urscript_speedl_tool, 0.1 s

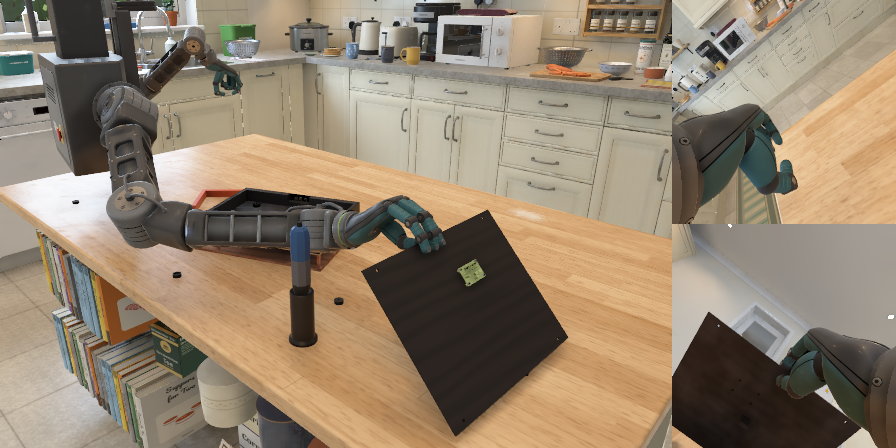R 142 346 751, 68 33 -66, 29 -94 -18, 0, tips 16 45 122, 21 56 125, 5 55 125, -13 54 123. L -387 327 1994, 0 100 0, -74 0 -67, 16, tips 17 -25 107, 17 -68 107, 6 -43 74, -10 -41 66. Base. Camera 521, 0 38 92, 100 1 0

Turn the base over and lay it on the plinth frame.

speedl(in_tool([0.000, 0.000, 0.000, 0.00, 0.00, 0.00]), a=5) # right
rq_move(255) # right
set_thumb([0.000, 0.000, 0.000]) # right
set_index([0.000, 0.000, 0.000]) # right
set_middle([0.000, 0.000, 0.000]) # right
set_ring([0.000, 0.000, 0.000]) # right
speedl(in_tool([0.000, 0.000, 0.000, 0.00, 0.00, 0.00]), a=5) # left
rq_move(213) # left
set_thumb([0.000, 0.000, 0.000]) # left
set_index([0.000, 0.000, 0.000]) # left
set_middle([0.000, 0.000, 0.000]) # left
set_ring([0.000, 0.000, 0.000]) # left
set_base([0.000, 0.000, 0.00])
